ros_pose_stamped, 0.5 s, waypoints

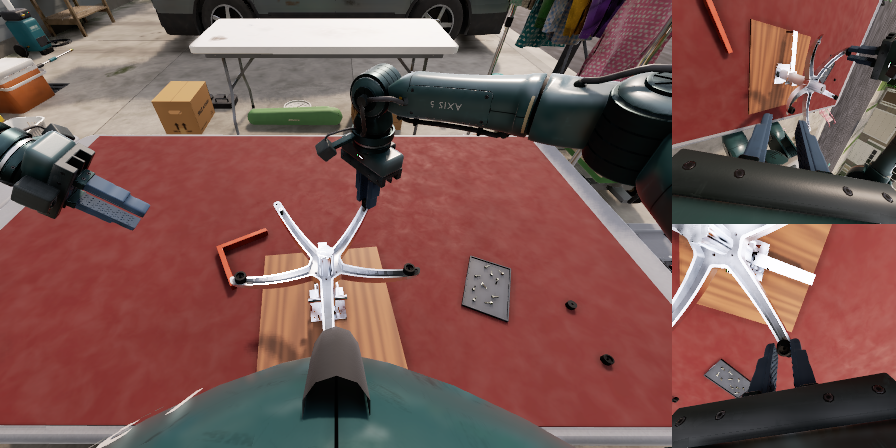R 539 -60 213, 0 -1 -100, 80 60 -1, 17. L 409 296 298, 0 -71 -71, 0 -71 71, 30. Base. Head 0 47. Camera 109 0 600, 68 0 -73, 0 -100 0
right_pose: {position: {x: 0.5393, y: -0.0600, z: 0.2126}, orientation: {x: -0.447, y: -0.895, z: 0.003, w: 0.001}}
right_gripper: {position: 0.0175}
left_pose: {position: {x: 0.4086, y: 0.2964, z: 0.2982}, orientation: {x: 0.924, y: -0.001, z: -0.002, w: 0.383}}
left_gripper: {position: 0.0298}
base: {forward: 0.0000, left: 0.0000, turn_left: 0.000}
head: {pan: 0.001, tilt: 0.822}

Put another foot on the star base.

right_pose: {position: {x: 0.5402, y: -0.0600, z: 0.2081}, orientation: {x: -0.446, y: -0.895, z: 0.003, w: 0.001}}
right_gripper: {position: 0.0325}
left_pose: {position: {x: 0.4084, y: 0.2961, z: 0.2981}, orientation: {x: 0.924, y: -0.001, z: -0.002, w: 0.383}}
base: {forward: 0.0000, left: 0.0001, turn_left: 0.000}
head: {pan: 0.002, tilt: 0.821}
